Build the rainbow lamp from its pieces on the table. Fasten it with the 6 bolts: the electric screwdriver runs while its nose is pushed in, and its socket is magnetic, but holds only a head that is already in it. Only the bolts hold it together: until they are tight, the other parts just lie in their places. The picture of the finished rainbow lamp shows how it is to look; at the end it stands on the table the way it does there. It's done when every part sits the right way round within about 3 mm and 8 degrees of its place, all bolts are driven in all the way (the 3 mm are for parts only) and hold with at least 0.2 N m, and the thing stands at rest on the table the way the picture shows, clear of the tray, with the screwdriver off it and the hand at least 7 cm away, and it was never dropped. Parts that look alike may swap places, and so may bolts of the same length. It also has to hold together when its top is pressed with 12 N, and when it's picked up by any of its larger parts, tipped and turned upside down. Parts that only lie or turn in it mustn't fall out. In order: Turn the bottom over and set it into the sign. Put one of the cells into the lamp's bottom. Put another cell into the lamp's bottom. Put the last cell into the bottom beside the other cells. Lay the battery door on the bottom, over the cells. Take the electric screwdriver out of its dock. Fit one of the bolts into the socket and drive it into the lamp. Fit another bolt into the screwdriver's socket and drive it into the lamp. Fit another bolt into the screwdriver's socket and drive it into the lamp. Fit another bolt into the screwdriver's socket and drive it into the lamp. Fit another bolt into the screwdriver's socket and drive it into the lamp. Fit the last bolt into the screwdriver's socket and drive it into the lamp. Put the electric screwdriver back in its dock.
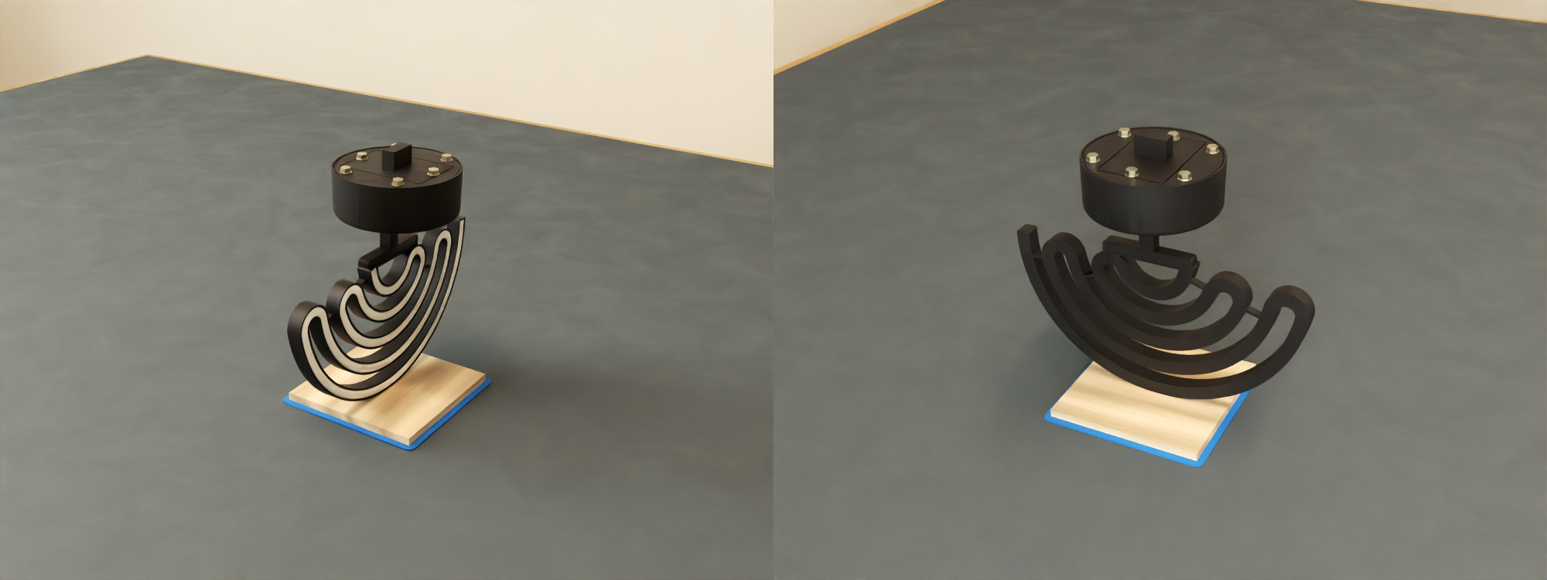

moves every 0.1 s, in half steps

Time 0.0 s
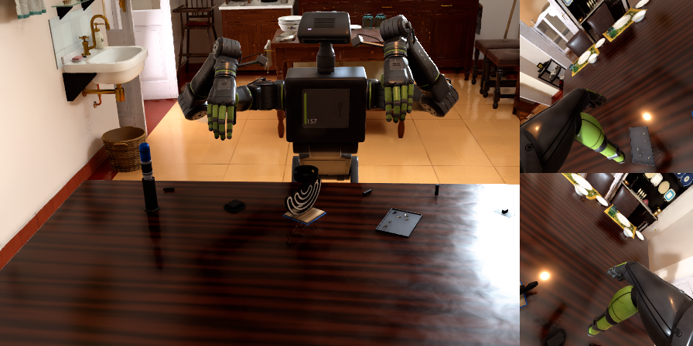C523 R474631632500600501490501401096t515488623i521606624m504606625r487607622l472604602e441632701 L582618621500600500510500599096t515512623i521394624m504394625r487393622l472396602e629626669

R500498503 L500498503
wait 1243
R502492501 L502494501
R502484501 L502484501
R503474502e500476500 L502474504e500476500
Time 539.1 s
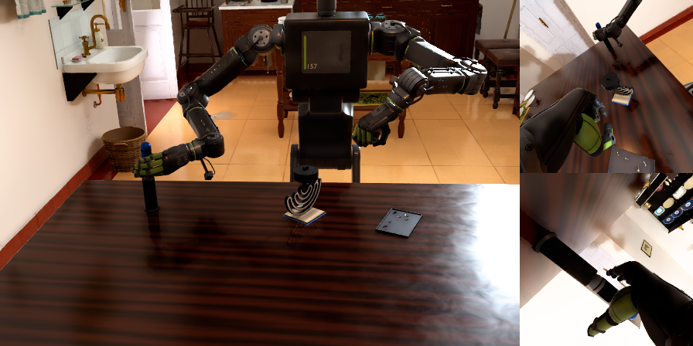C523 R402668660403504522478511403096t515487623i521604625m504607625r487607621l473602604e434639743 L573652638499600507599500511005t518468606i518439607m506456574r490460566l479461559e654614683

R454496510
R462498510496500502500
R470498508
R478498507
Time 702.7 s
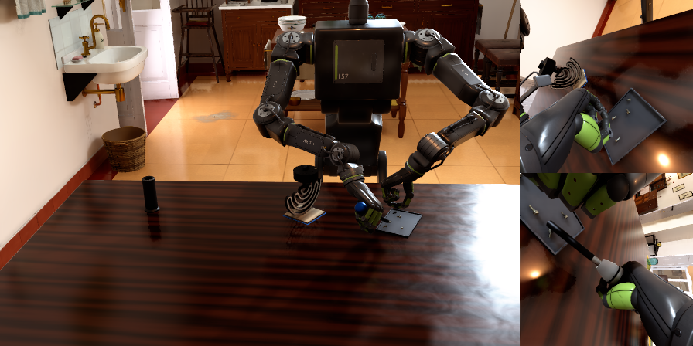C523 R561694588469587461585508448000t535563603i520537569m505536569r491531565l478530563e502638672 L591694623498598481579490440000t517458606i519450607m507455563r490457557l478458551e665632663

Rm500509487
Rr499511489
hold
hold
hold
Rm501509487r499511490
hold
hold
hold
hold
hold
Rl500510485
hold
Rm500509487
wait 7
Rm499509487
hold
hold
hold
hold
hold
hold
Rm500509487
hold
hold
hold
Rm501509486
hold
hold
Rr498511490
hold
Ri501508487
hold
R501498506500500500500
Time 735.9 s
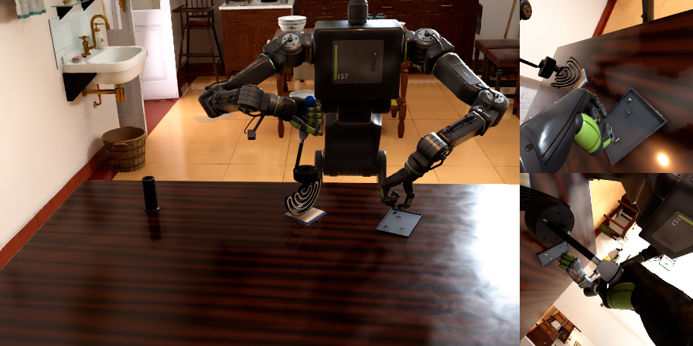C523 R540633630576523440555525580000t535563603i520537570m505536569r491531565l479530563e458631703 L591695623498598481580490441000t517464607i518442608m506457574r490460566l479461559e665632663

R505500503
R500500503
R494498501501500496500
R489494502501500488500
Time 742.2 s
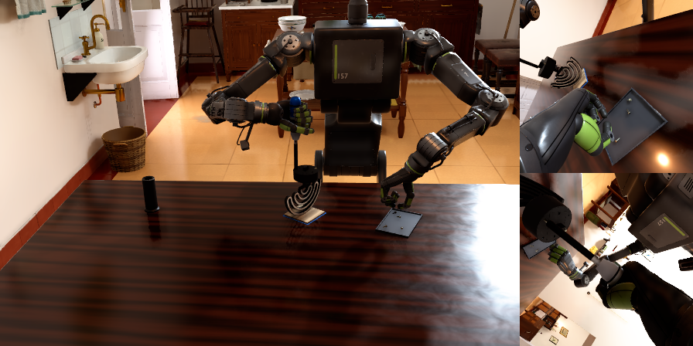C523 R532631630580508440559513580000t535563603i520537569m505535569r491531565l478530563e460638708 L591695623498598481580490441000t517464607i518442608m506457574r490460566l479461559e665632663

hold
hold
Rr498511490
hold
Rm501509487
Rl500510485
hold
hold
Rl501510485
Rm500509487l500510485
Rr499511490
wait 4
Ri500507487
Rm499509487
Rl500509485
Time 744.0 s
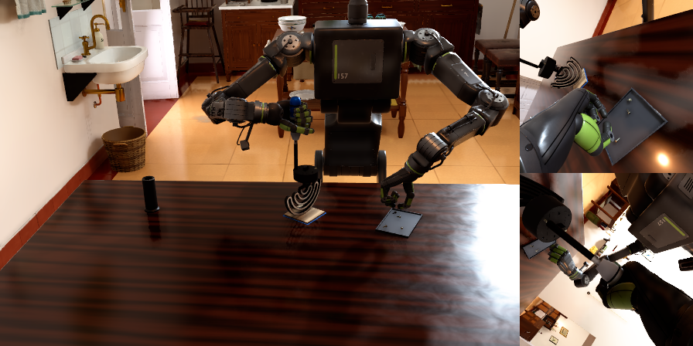C523 R532631630580508440559513580000t535563603i519537570m506536569r491531565l479530563e460638708 L591695623498598481580490441000t517464607i518442608m506457574r490460566l479461559e665632663

hold
hold
Ri501507487
hold
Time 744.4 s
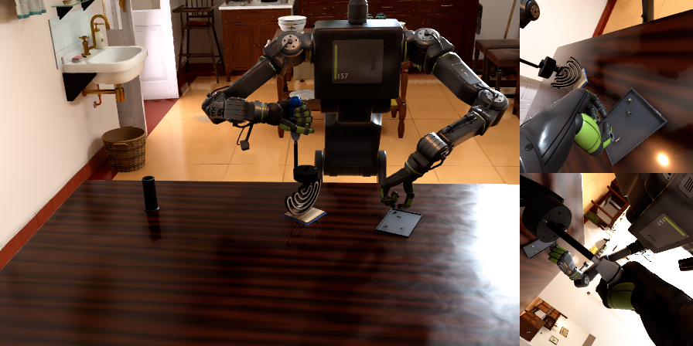C523 R532631630580508440559513580000t535563603i519537570m505536569r491531565l479530563e460638708 L591695623498598481580490441000t517464607i518442608m506457574r490460566l479461559e665632663

Rm500509487
hold
hold
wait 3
Ri502507487
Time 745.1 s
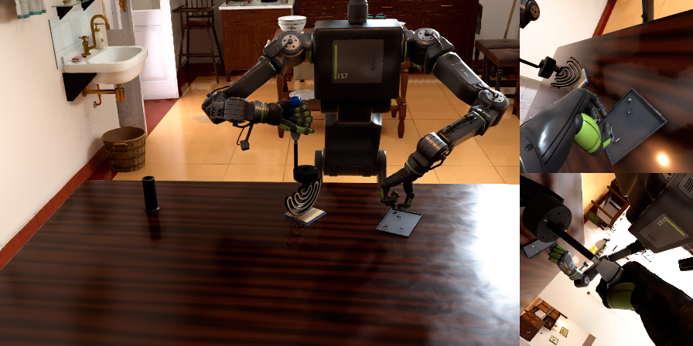C523 R532631630580508440559513580000t535563603i520537570m505536569r491531565l479530563e460638708 L591695623498598481580490441000t517464607i518442608m506457574r490460566l479461559e665632663

Rm501509487
hold
hold
hold
hold
hold
Ri501507487m500509487
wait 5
R503500502m499509487
R503504502
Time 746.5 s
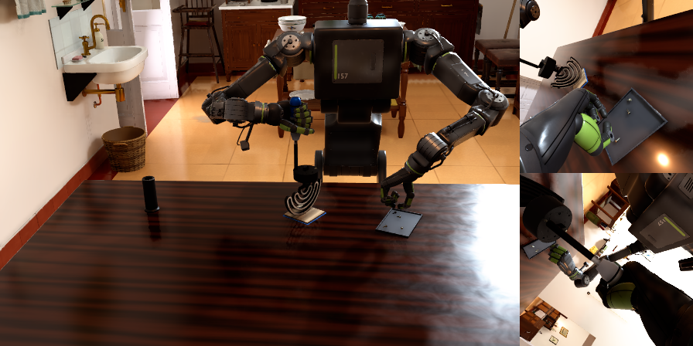C523 R532631630580508440559513580000t535563603i520537569m505535569r491531565l479530563e460638708 L591695623498598481580490441000t517464607i518442608m506457574r490460566l479461559e665632663

R502506501l499509485
R503506502
R504508501
R504508501
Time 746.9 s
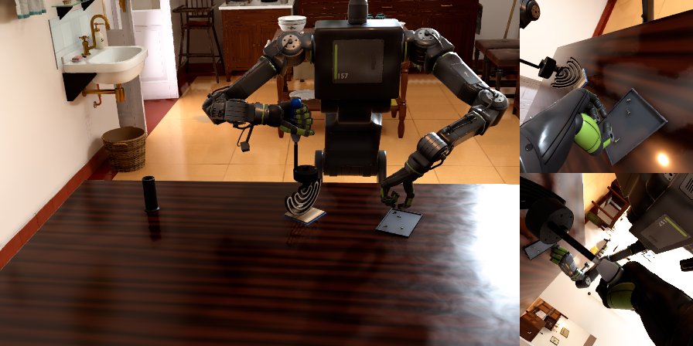C523 R533632630580509440559513580000t535563603i520537569m505535569r491531565l478530563e460638708 L591695623498598481580490441000t517464607i518442608m506457574r490460566l479461559e665632663

hold
Rm500509487l500509485
hold
Rl501510485
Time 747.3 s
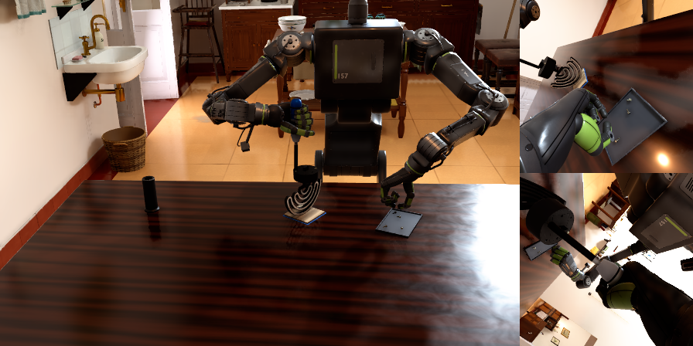C523 R533633630580509440559513580000t535563603i520537569m505535569r491531565l478530563e460638707 L591695623498598481580490441000t517464607i518442608m506457574r490460566l479461559e665632663

R504504501
Rm501509487
hold
hold
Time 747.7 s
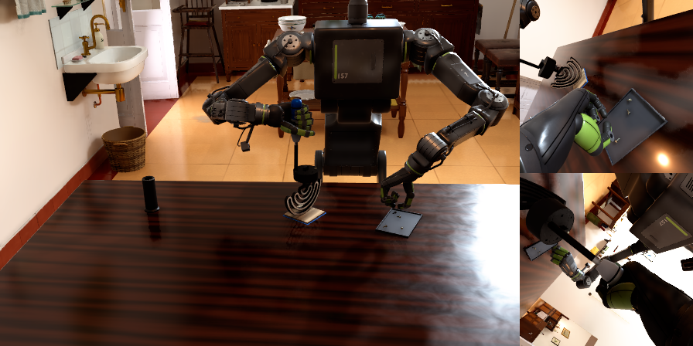C523 R533633630580510440559513580000t535563603i520537569m506535569r491531565l479530563e461638707 L591695623498598481580490441000t517464607i518442608m506457574r490460566l479461559e665632663

R502504501
hold
Ri501507487
R503506502l500509485
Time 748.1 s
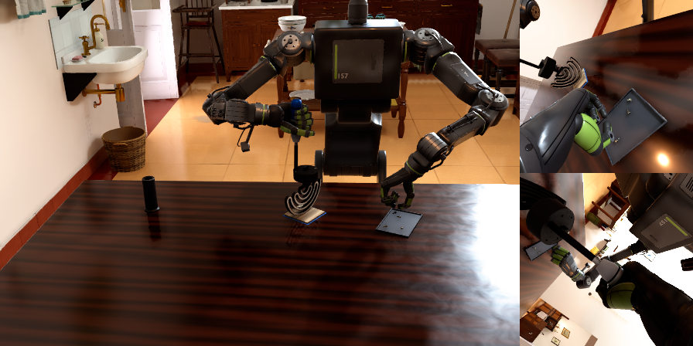C523 R533633630580510440559513580000t535563603i520537569m506536569r491531565l479530563e461638707 L591695623498598481580490441000t517464607i518442608m506457574r490460566l479461559e665632663

hold
R503504502m500509487
hold
hold
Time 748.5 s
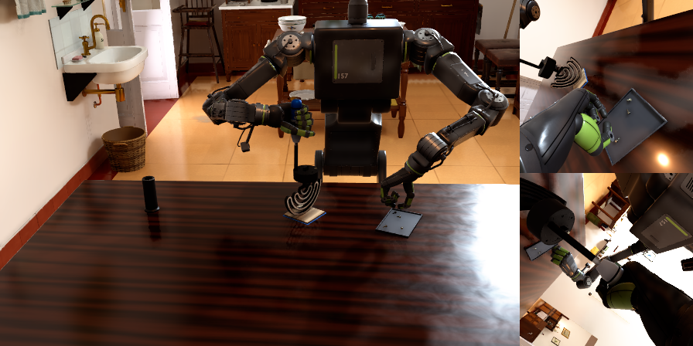C523 R533633630580510440559513580000t535563603i520537569m506535569r491531565l478530563e461638707 L591695623498598481580490441000t517464607i518442608m506457574r490460566l479461559e665632663

hold
hold
hold
R502506501
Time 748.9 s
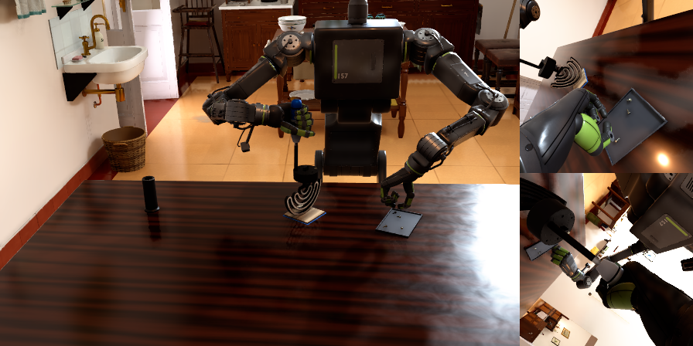C523 R533633630580510440559513580000t535563603i520537569m506535569r491531565l478530563e461638707 L591695623498598481580490441000t517464607i518442608m506457574r490460566l479461559e665632663

hold
R503504502
Rr498511491
hold
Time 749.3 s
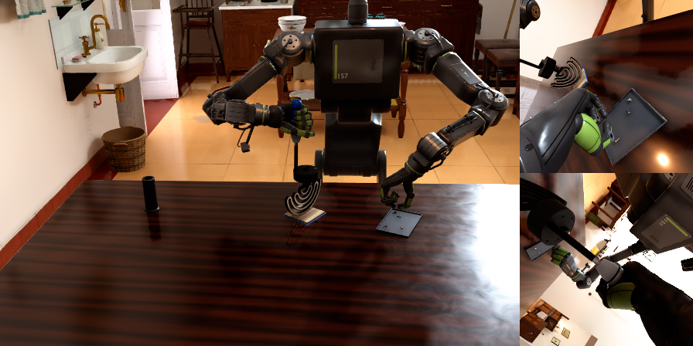C523 R533633630580510440559513580000t535563603i520537569m506535569r491531565l478530563e461638707 L591695623498598481580490441000t517464607i518442608m506457574r490460566l479461559e665632663

hold
Rm499509487
hold
R502506501r499511490
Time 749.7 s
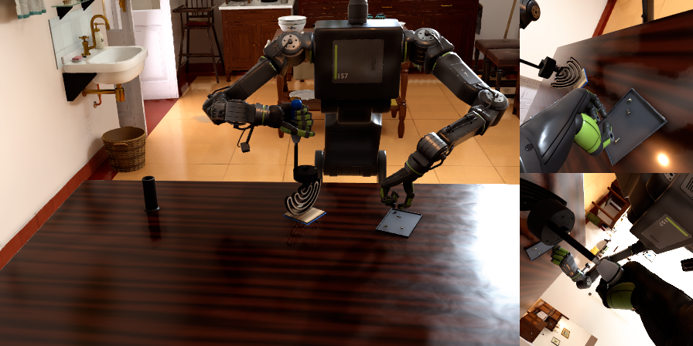C523 R533633630580510440559513580000t535563603i520537570m505536569r491531565l478530563e461638707 L591695623498598481580490441000t517464607i518442608m506457574r490460566l479461559e665632663

hold
R504504501
Rm500509487
hold
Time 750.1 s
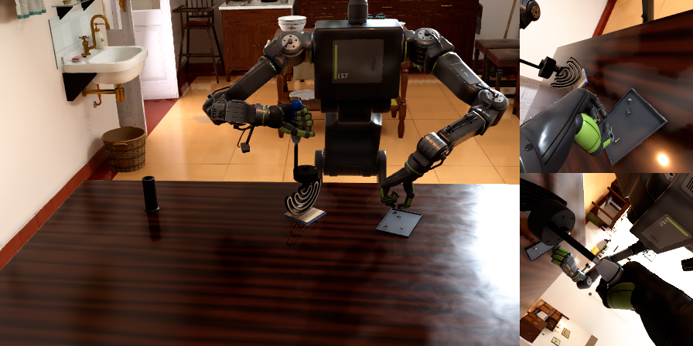C523 R533633630580510440559513580000t535563603i520537569m505535569r491531565l478530563e461639707 L591695623498598481580490441000t517464607i518442608m506457574r490460566l479461559e665632663

hold
R503504502
Rm501509487
hold
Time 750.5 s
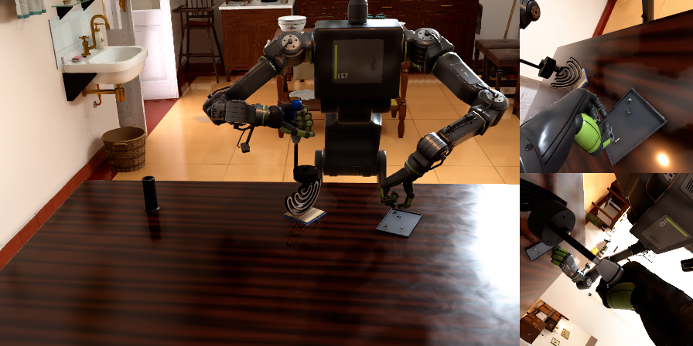C523 R533633630580510441558513580000t535563603i520537570m505536569r491531565l478530563e461639707 L591695623498598481580490441000t517464607i518442608m506457574r490460566l479461559e665632663

hold
hold
Rr499511490
hold
Re672652466
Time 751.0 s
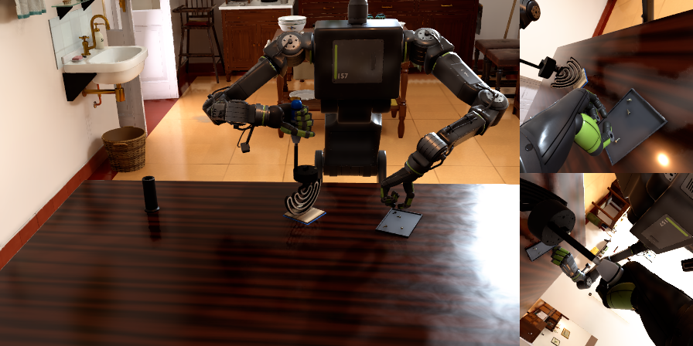C523 R533633630580510441557514581000t535563603i520537569m506536569r491531565l478530563e461639707 L591694623498598481580490441000t517464607i518442608m506457574r490460566l479461559e665632663

hold
hold
R501510496m500509486
Rl500509484
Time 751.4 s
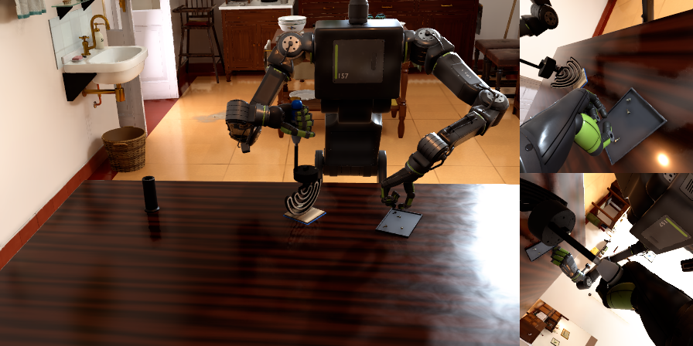C523 R533634630580510441558513580000t535563603i520537570m506536569r491531565l478530563e482657702 L591695623498598481580490441000t517464607i518442608m506457574r490460566l479461559e665632663

R500500503
R500498503
R505500503500502500500
R509502504498502506500m499509487
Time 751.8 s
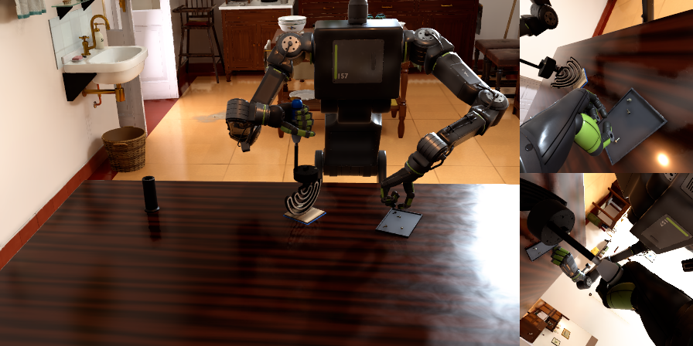C523 R533633630579511440558514580000t535563603i520537569m506535569r491531565l478530563e482657702 L591695623498598481580490441000t517464607i518442608m506457574r490460566l479461559e665632663

R521506505499500516500
R534512504500500524500
R537516504499500529500
R537518504499500529500
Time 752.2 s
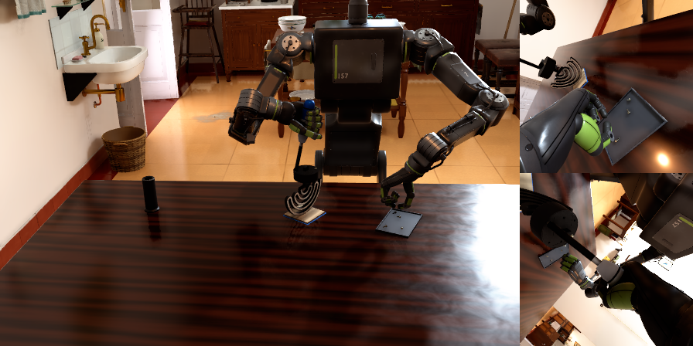C523 R540636630576526440554525580000t535563603i520537569m505535569r491531565l478530563e481655700 L591695623498598481580490441000t517464607i518442608m506457574r490460566l479461559e665632663

R537520504501502530500
R535520502501502530500
R534522504499500529500m500509487
R529520503499500526500
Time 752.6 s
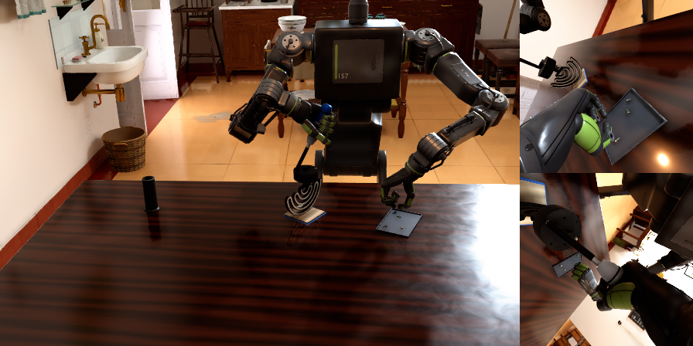C523 R547642630568543440547538580000t535563603i520537569m505535569r491531565l478530563e481651695 L591695623498598481580490441000t517464607i518442608m506457574r490460566l479461559e665632663

R519508504500500517500
R512492504500500507500
R509480504m501509487
R509478504
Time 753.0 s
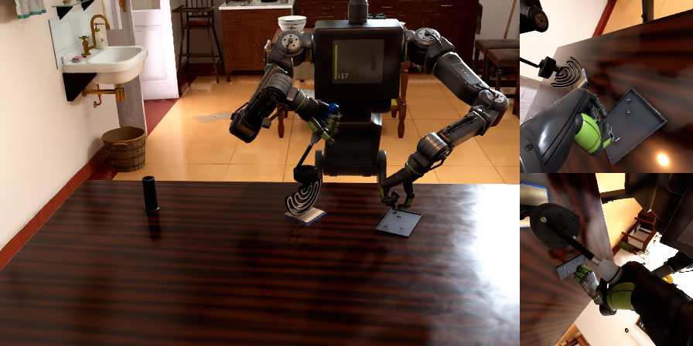C523 R550641630565546440545540580000t535563603i520537569m506535569r491531565l478530563e482649691 L591695623498598481580490441000t517464607i518442608m506457574r490460566l479461559e665632663

Rr499511491
R503492502
hold
R499496502502500501500
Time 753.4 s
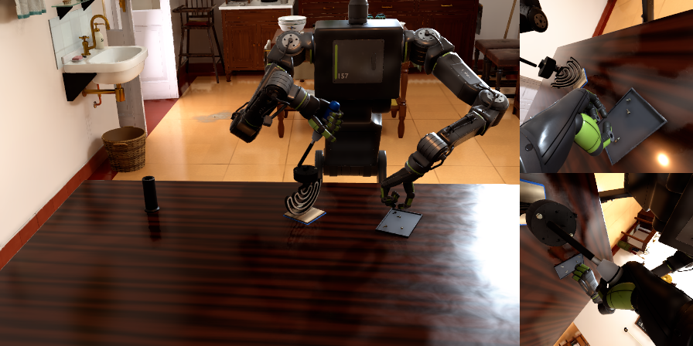C523 R550640630565546440545540580000t535563603i520537569m506535569r491531565l478530563e483649691 L591695623498598481580490441000t517464607i518442608m506457574r490460566l479461559e665632663

R499498502
R500498503m500510487l500510485
hold
hold
hold
hold
Rm499509487
Rr498511491
hold
hold
hold
hold
hold
hold
Rm500510487r499511490
hold
hold
hold
hold
hold
Rm501509487
hold
hold
hold
hold
hold
hold
Rm500510487
hold
hold
hold
hold
Rm499509487
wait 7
Rm500510487
hold
hold
hold
Rr498511491
Rl501510486
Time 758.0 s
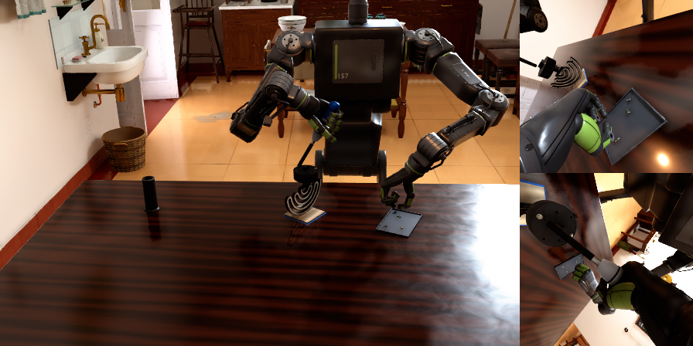C523 R550640630565546440545540580000t535563603i520537569m505536569r491531565l478530563e483649690 L591695623498598481580490441000t517464607i518442608m506457574r490460566l479461559e665632663

Rm501509487
Ri500507487r499511491
hold
Rl500509485
hold
hold
Ri501507487m500509487
hold
hold
Rr499511490l500509485
hold
hold
hold
hold
hold
Rm499509487
hold
hold
Ri502507487
hold
hold
Rm500509487r498511490
Ri501507487
hold
hold
hold
hold
hold
Rm501509487
Rl499509485
hold
hold
Rl500509485
hold
Rr499511491
Rm500509487
hold
hold
Rr499511490
hold
hold
Rl501509485
Rm499509487
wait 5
Rm500509487
hold
hold
Ri500507487
hold
hold
Rl500509484
hold
hold
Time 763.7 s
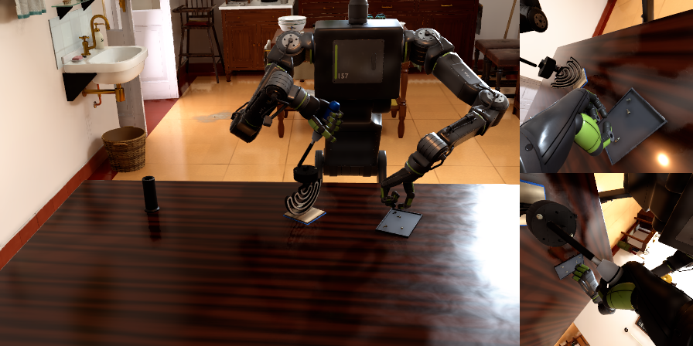C523 R550640630565546440545540580000t535563603i520537569m505536569r491531565l478530563e483649690 L591695623498598481580490441000t517464607i518442608m506457574r490460566l479461559e665632663

Ri501507486
Rm501509487
Rr498511491
hold
hold
hold
hold
Rm500509487
Ri502507487l500509485
hold
hold
hold
Rr499511490
hold
hold
hold
Ri501507486m499509487
hold
hold
hold
hold
hold
hold
Rm500509487
hold
hold
hold
hold
hold
Ri500507487l501510485
hold
Rm501509487
hold
hold
Ri501507486
Rl500509485
hold
Rr498511491
hold
Rm500509487
Rr499511491
hold
hold
hold
Rm499509486
Ri502507486
hold
hold
hold
hold
Rm500509487l500509486
hold
hold
Ri501507486r499511490
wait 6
Rm501509487l500509485
hold
R503488502 L502498504500494500500i500499500
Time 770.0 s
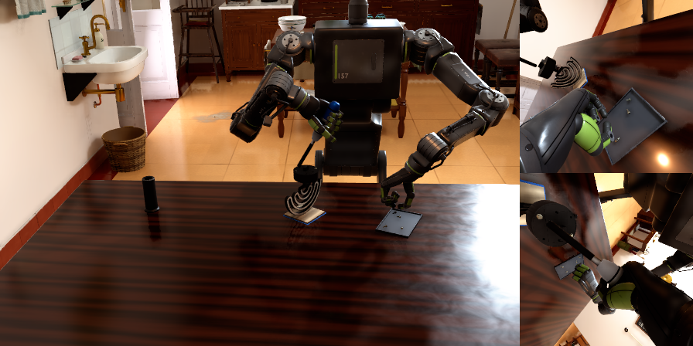C523 R550640630565547440545540580000t535563603i520537569m506535569r491531565l478530563e483649690 L591695623498598481580490441000t517464607i518442608m506457574r490460566l479461559e665632663

R510476502 L503498507500484500500
R515464503 L506498509499472502500
R517454504 L509498508499464502500
R517450504m500509487r498511491 L510498510499458504500
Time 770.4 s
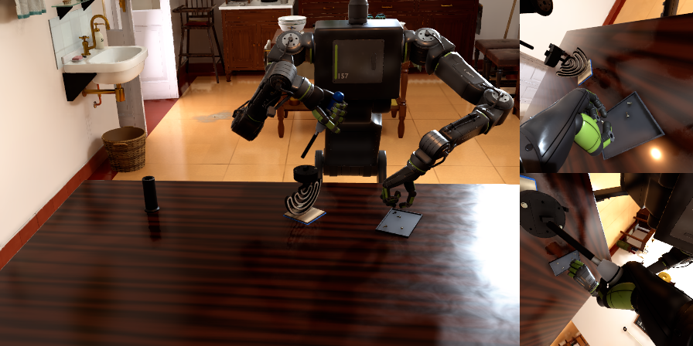C523 R554632630565546440545540580000t535563603i520537569m506535569r491531565l478530563e484646686 L593695624502598481592491461000t517464607i519442608m506457574r490460566l479461559e670633666

R516452501 L509498508501452506500
R512460501i500507487 L509498508501448506500
R506470502 L506498509500448507500
R503482502 L504498508501448508500
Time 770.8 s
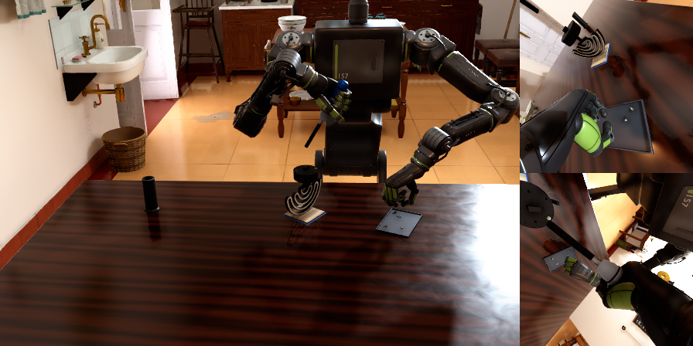C523 R556624630565547440545540580000t535563603i519537570m506536569r491531565l478530563e486641681 L594695626504598482600496499000t517464607i519442608m506457574r490460566l479461559e677633672

L504498508504448508500e521502519
Rm500509487 L506500509504448508500
Ri501507486 L504500508504448508500
Rr499511490 L504500508505448506500
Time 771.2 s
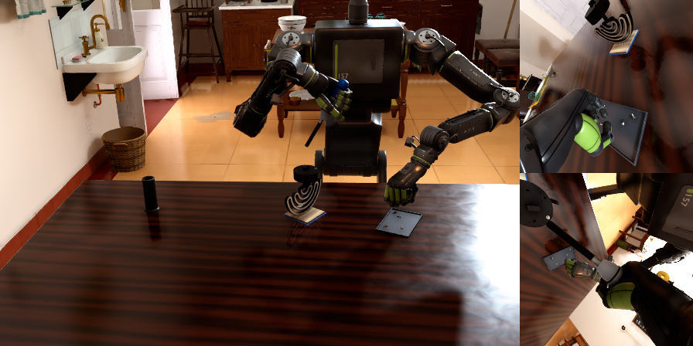C523 R556624630565547440545540580000t535563603i520537569m506536569r491531565l478530563e486641681 L596695627504599488593501538000t517464607i519442608m506457574r490460566l479461559e681635677

L505498506505448506500
L504498505507448507500
L503500507507450505500
Rm499509487 L503502507505454503500
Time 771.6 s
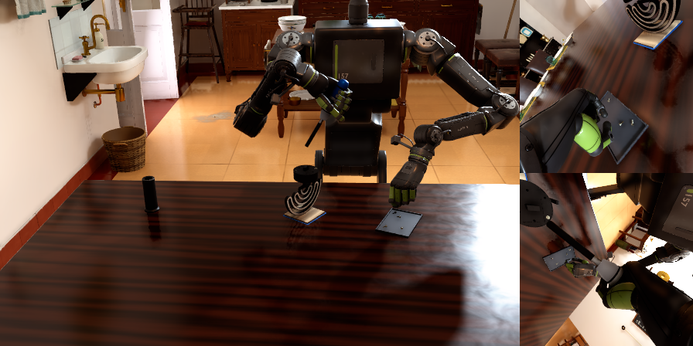C523 R556624630565547440545540580000t535563603i520537569m506535569r491531565l478530563e486641681 L597695628503600494571502570000t517464607i519442608m506457574r490460566l479461559e681641681

L504506505505460503500
L504510505505468503500
L501510506502478501500
R500496503i502507486 L500508503500488500500
